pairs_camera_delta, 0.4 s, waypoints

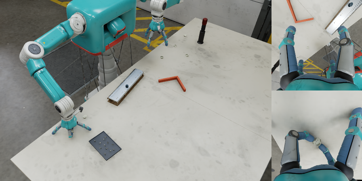R -338 221 1336, -1 72 70, 13 69 -71, 21, tips 0 -18 109, 95 0 110, 0 17 108, -94 0 110. L 118 -295 1462, 0 71 70, -63 54 -56, 126, tips 0 73 123, 73 0 123, 0 -73 123, -73 0 123. Base. Camera 1091, 0 -71 -70

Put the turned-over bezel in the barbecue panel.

R: position x=-1 y=+0 z=+1 rotation rx=+0.2 ry=-0.1 rz=+0.1 grip=-6 thumb thumb_x=+0 thumb_y=+3 thumb_z=+0 index index_x=-6 index_y=+0 index_z=+5 middle middle_x=+0 middle_y=-2 middle_z=+0 ring ring_x=+5 ring_y=+0 ring_z=+4 | L: position x=+0 y=+0 z=+0
